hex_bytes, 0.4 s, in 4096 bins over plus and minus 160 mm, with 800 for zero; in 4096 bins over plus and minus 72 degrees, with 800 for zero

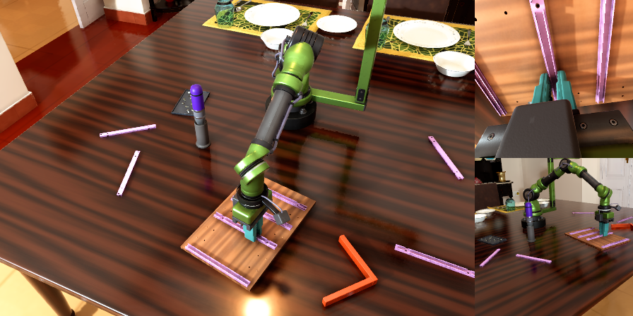R 3 792 594, 0 100 0, 58 0 82, 13. Camera 819, -3 68 74, 100 4 0

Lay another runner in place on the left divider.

8017EF82080080080EE73
